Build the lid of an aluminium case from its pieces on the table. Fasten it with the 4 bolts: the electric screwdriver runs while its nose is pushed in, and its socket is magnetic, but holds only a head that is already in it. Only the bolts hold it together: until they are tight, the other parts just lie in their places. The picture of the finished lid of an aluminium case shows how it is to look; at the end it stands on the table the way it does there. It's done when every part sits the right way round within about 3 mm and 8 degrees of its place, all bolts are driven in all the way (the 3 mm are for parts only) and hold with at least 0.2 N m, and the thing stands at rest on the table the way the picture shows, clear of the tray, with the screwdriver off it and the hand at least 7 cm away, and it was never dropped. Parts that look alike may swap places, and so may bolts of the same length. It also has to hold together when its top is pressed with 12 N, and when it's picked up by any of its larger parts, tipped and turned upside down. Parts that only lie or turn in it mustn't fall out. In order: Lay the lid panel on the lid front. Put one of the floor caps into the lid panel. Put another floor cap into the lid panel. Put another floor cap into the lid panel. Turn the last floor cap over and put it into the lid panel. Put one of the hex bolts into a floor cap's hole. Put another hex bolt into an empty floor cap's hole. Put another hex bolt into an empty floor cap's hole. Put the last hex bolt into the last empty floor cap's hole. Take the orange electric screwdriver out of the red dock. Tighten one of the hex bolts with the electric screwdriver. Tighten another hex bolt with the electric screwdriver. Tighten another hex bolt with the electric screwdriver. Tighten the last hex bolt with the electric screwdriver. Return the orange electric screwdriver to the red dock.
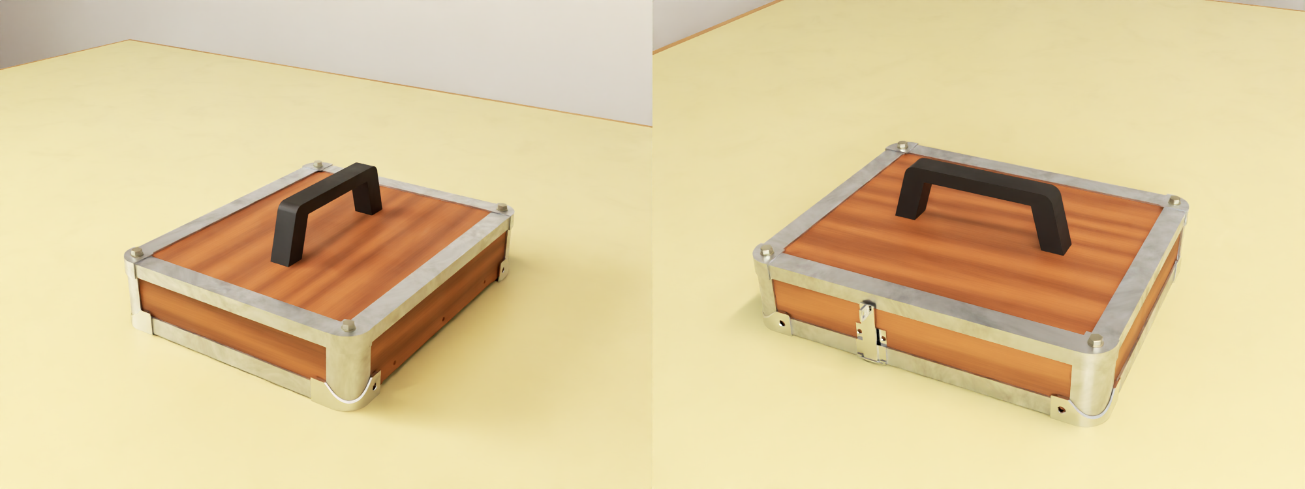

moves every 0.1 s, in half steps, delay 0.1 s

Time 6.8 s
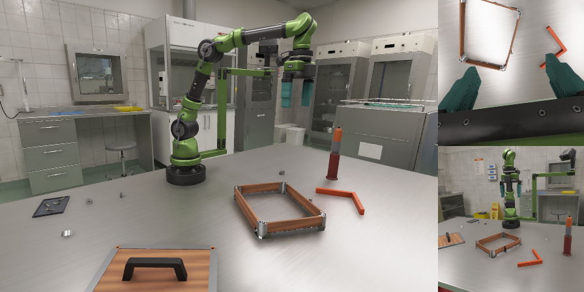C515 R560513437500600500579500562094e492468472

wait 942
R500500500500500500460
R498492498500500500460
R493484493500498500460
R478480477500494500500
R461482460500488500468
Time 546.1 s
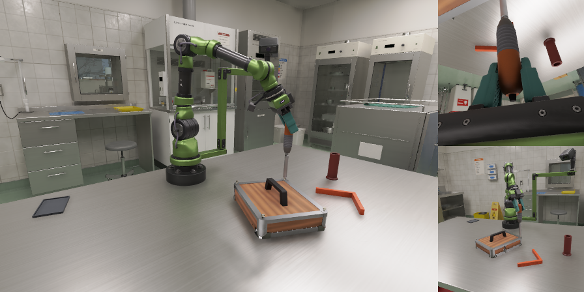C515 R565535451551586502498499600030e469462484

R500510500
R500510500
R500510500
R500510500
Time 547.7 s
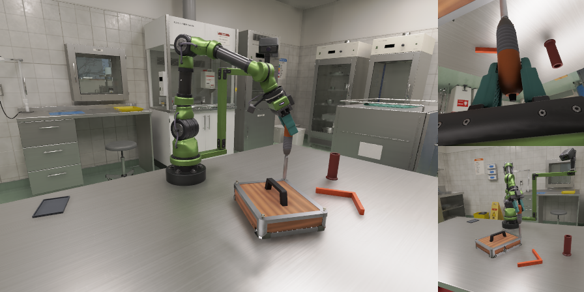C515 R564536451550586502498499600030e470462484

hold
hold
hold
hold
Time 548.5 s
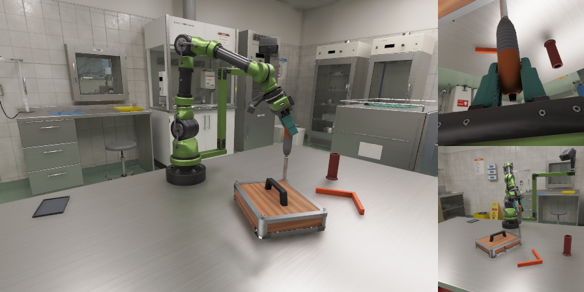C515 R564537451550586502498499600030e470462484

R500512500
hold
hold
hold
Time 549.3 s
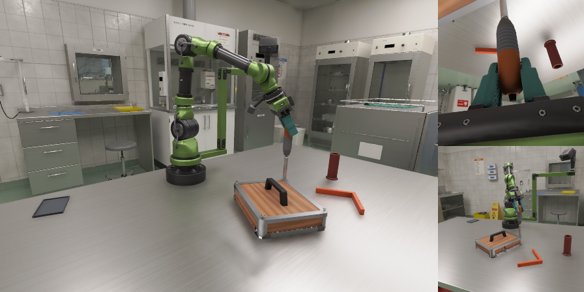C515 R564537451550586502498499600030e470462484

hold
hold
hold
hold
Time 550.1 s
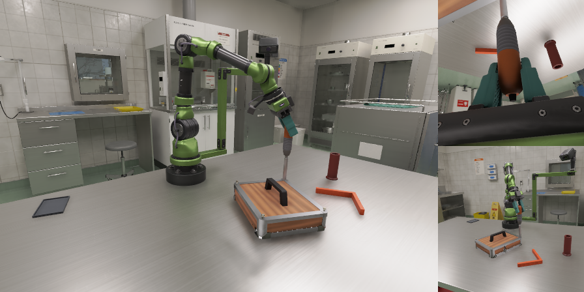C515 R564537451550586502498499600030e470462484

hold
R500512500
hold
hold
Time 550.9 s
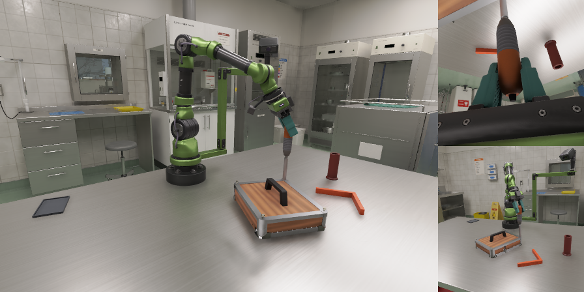C515 R564537451550586502498499600030e470462484

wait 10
R500510500
R500504500500496500500
R500498500500494500500
R500498500
R500498500
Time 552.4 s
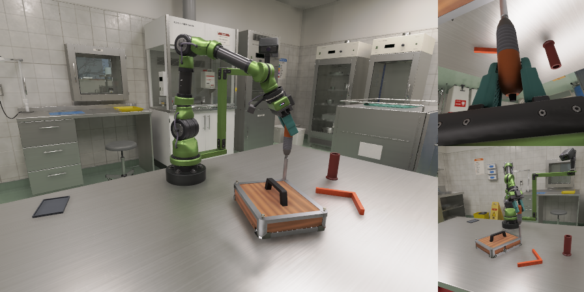C515 R564536451550586503496499600030e470462484

R500498500
R500496500
R500492500
R500490500
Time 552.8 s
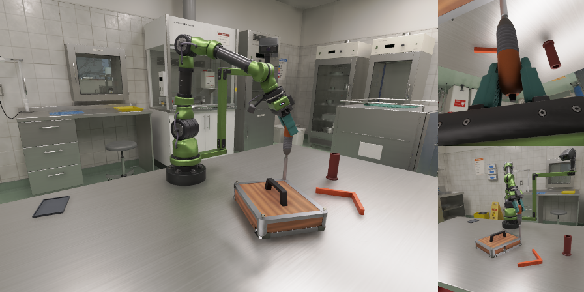C515 R564536451550586503496499600030e470462484

R500488500
R500492500
hold
hold
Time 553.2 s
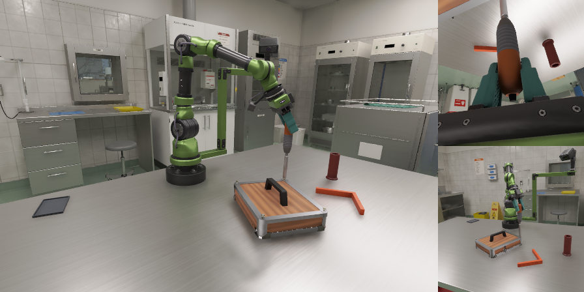C515 R564535451550586503496499600030e469462484

R500498500
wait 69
R500494498
R498484498
R488470498
R471458495498500500500
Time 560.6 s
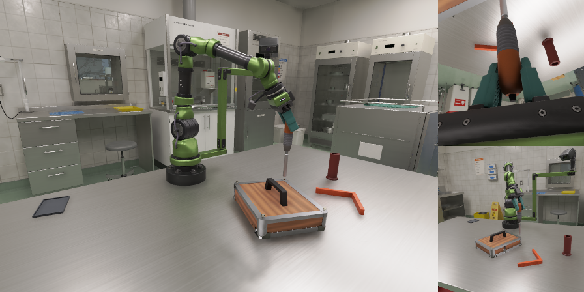C515 R563531451550586503496499600030e468462485

R447454488
R424460484
R410474481500502500500e447506547
R403486480
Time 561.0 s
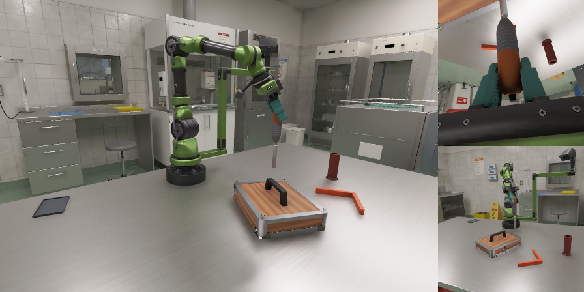C515 R548523448551586502496500600030e457463493

R403498478
R401512478500500500500
R408524481500502500500
R426534484
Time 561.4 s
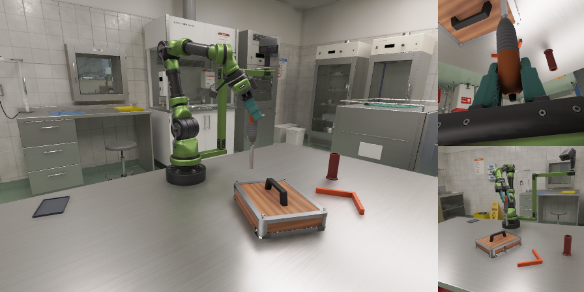C515 R527525443551586501497501600030e447466501

R449538488
R472532492
R489520498
hold
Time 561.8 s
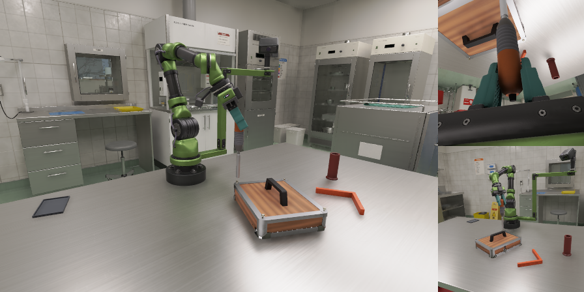C515 R520531441551586501498501600030e446466502

R500502500
hold
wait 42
R498502502
R498506502
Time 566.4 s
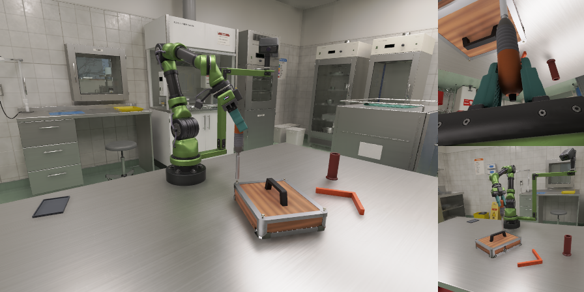C515 R520532441551586501498500600030e446466502

R498506502
R498508500
R500508500
R500506500
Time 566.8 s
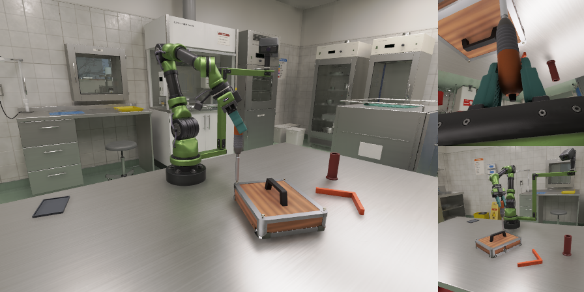C515 R520534442551586501498501600030e446466502

hold
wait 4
R500506500
R500508500
R500510500
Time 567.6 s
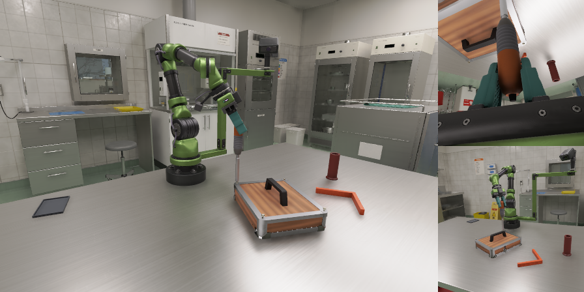C515 R520534442551586501498500600030e446466502

R500510500
hold
R500510500
R498510500
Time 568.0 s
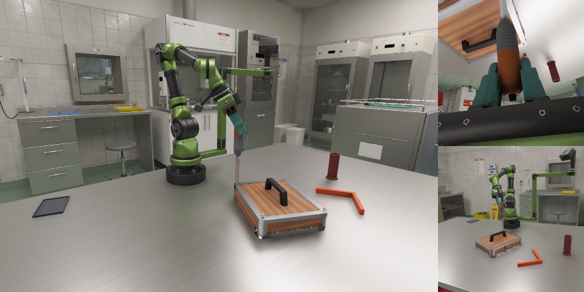C515 R520535441551586501498500600030e446466502

hold
R498508500
R500510500
R500510500
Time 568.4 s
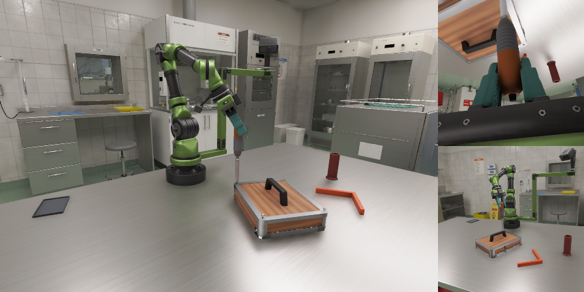C515 R520535441551586501498500600030e446466502

R500510500
R498512500
hold
hold
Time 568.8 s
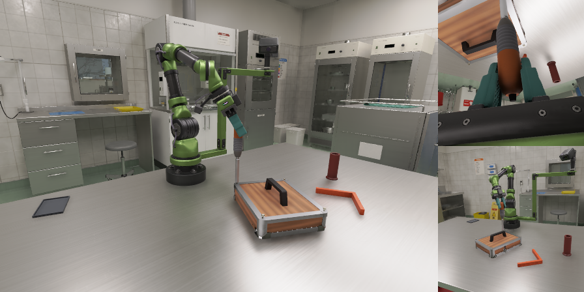C515 R520536441551586501498500600030e446466502

R500512502
hold
hold
hold
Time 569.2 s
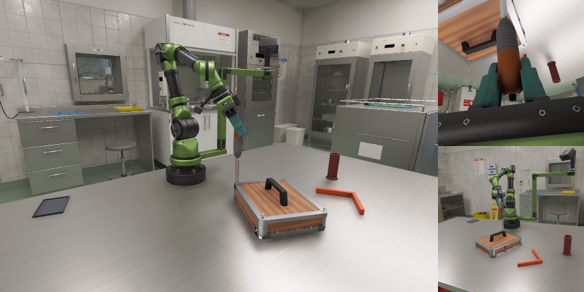C515 R520536441551586501498500600030e446466502

hold
hold
hold
hold
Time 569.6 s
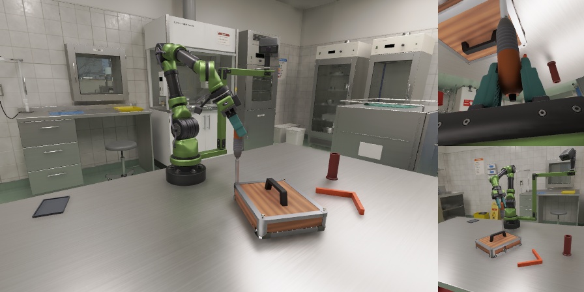C515 R520536441551586501498500600030e446466502

R500512500
hold
hold
hold
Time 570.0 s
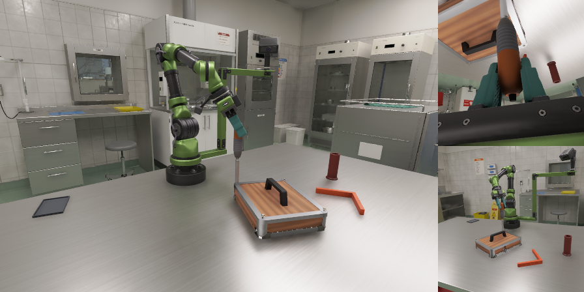C515 R520536441551586501498500600030e446466502

hold
hold
hold
hold
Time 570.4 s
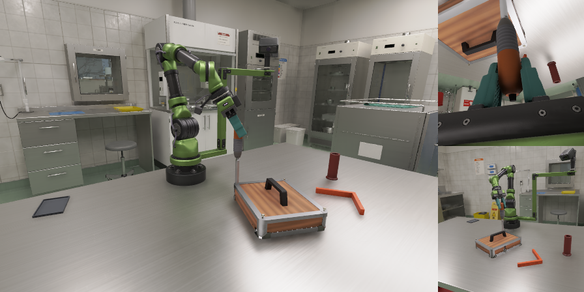C515 R520537441551586501498500600030e446466501

hold
hold
hold
hold
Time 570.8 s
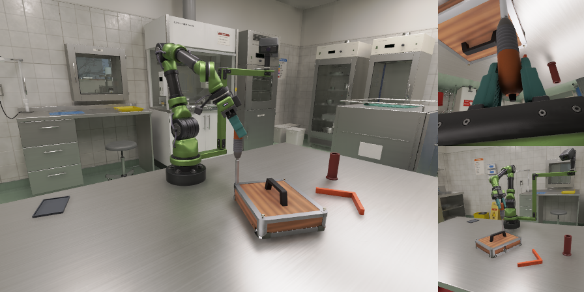C515 R520537441551586501498500600030e446466501

hold
R500510500
hold
hold
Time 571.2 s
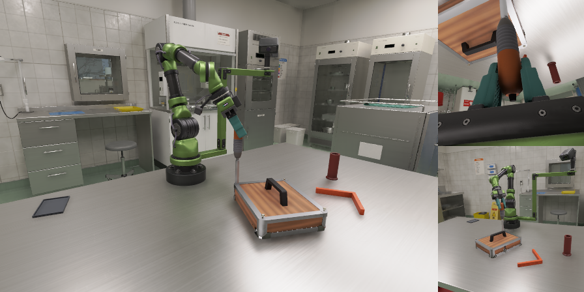C515 R520537441551586501498500600030e447466501

R498510502
hold
R500512500
hold
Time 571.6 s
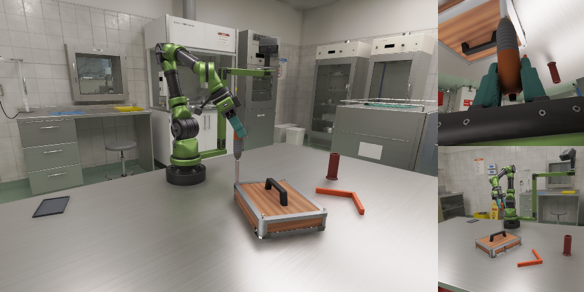C515 R520537441551586501498500600030e446466501

hold
hold
hold
hold
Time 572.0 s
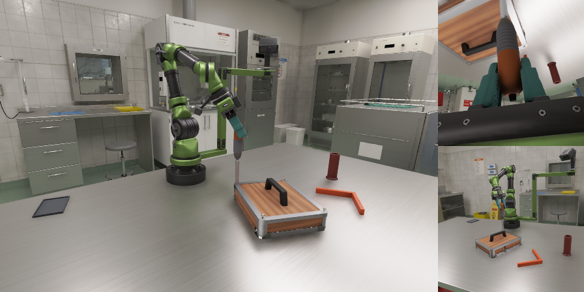C515 R520537441551586501498500600030e447466501

hold
R498512502
hold
hold
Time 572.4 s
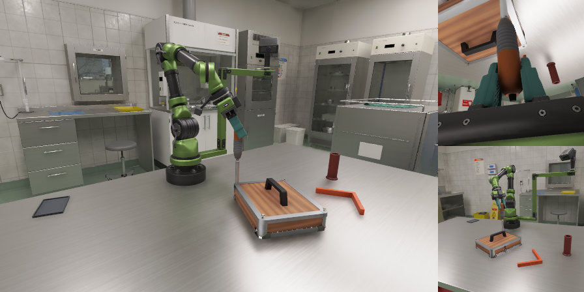C515 R520537441551586501497500600030e446466501

hold
hold
hold
hold
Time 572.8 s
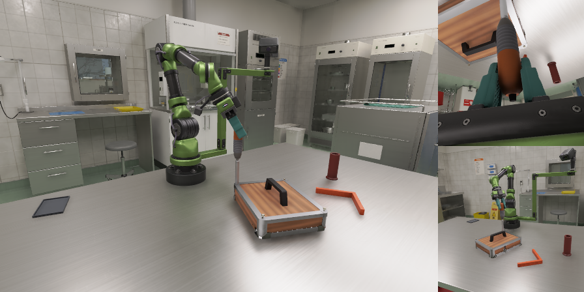C515 R520537441551586501498500600030e446466502

hold
hold
Re471504474
hold
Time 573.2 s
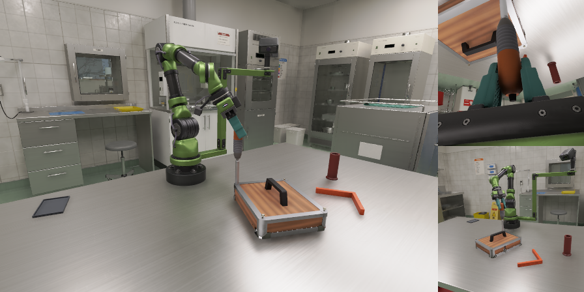C515 R520537441551586501498500600030e446466502

hold
hold
hold
hold
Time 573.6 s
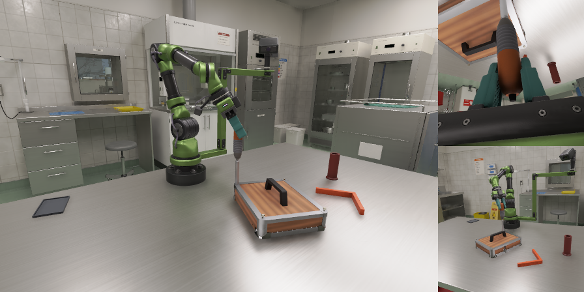C515 R520537441551586501498500600030e442467499

R500510500
R500504502500496502500
R500498502500494502500
R498496502
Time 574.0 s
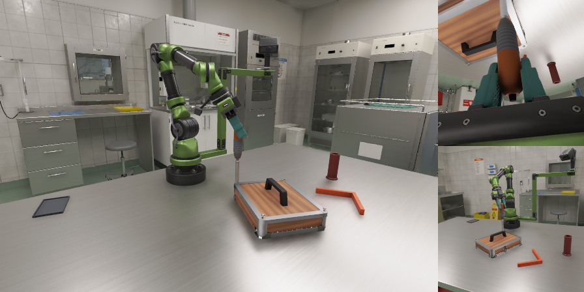C515 R520537441551586502497500600030e442466498

R498498500
R500496500
R500494500
R498492500
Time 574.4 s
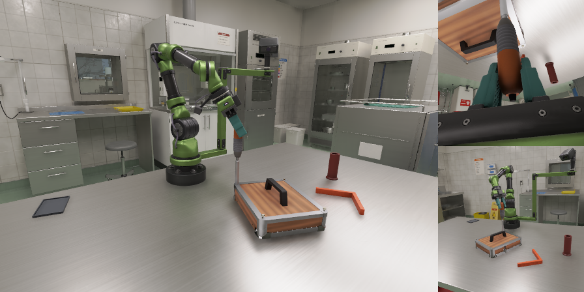C515 R520536441551586502495500600030e442466498

R498492500
R500492500
R500492500
hold
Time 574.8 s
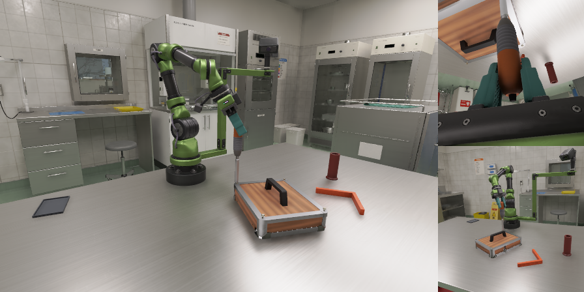C515 R520535442551586502495500600030e442467498

hold
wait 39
R500494500
R500484500
R503472491
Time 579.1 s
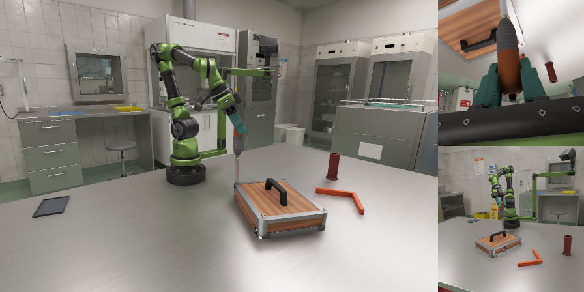C515 R520534442551586503495500600030e442467499

R508456474
R512446451
R516450428
R522462411
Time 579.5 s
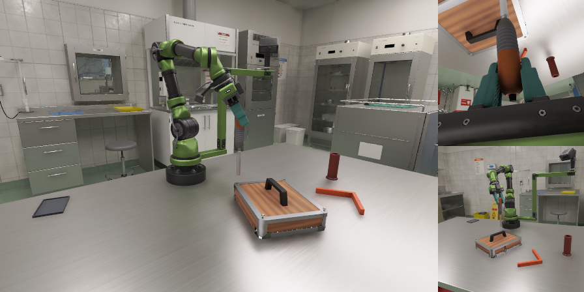C515 R522524434550586503495500600030e449464493

R524476401498502498500
R524486399
R523494397500502500500
R523504397500504500500
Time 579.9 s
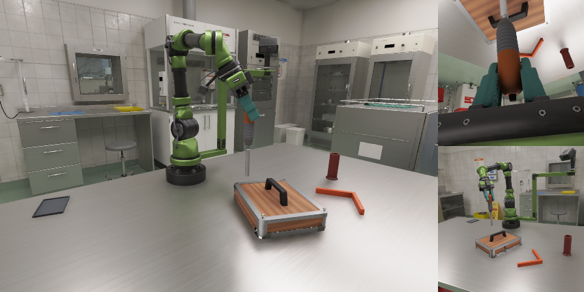C515 R527519412551586502496500600030e468462480

R522516399
R519526408
R515540422
R511546443
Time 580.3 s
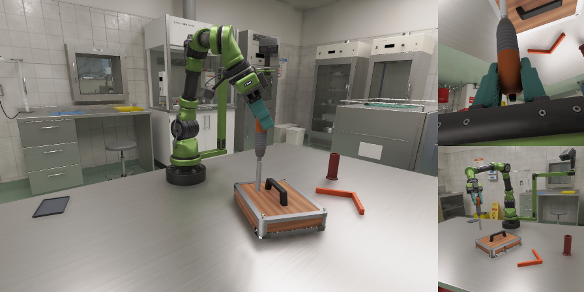C515 R531524391550586502497500600030e484468464

R505538471500502500500
R502526489
hold
hold
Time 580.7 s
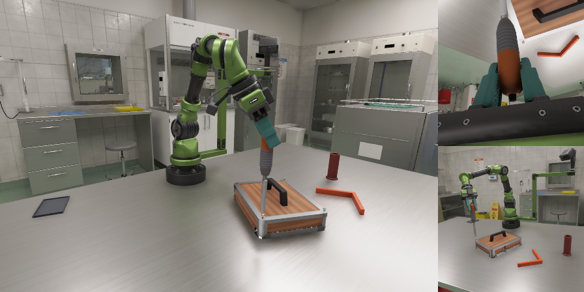C515 R533532385550586501497500600030e487470460

hold
hold
hold
hold
hold
hold
R500500500
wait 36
R500502500
